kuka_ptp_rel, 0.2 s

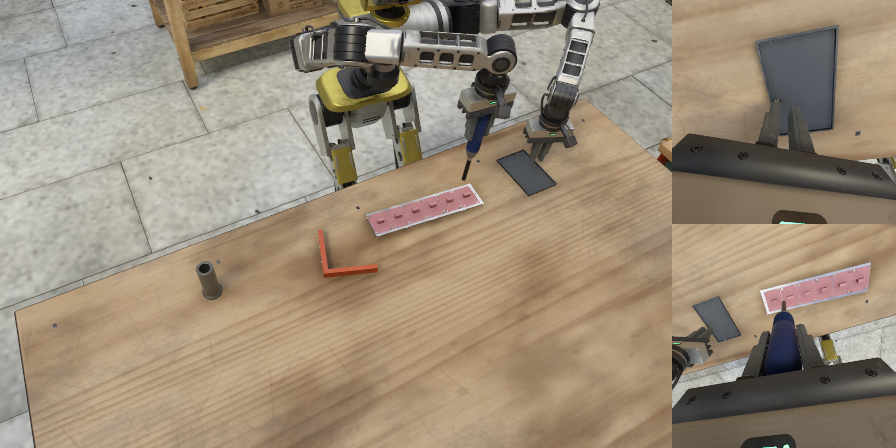R joints 126 -1 -107 69 -50 90 64, 434 53 1024, 0 0 -100, 0 -100 0, 32. L joints 112 69 -123 114 -88 76 26, 389 318 808, 0 0 -100, -29 -96 0, 13. Torso joints 297. Base. Camera 1167 -568 1876, -56 21 -80, 35 94 0

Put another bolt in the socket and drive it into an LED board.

R: PTP_REL {A1 -0.14, A2 0.05, A3 -0.10, A4 0.31, A5 -0.11, A6 -0.30, A7 0.14}
R: GRIP(0.0)
L: PTP_REL {A1 -0.80, A2 0.08, A3 0.23, A4 0.16, A5 -0.58, A6 -0.36, A7 19.56}
L: GRIP(10.8)
SET_torso({t1 2.2})
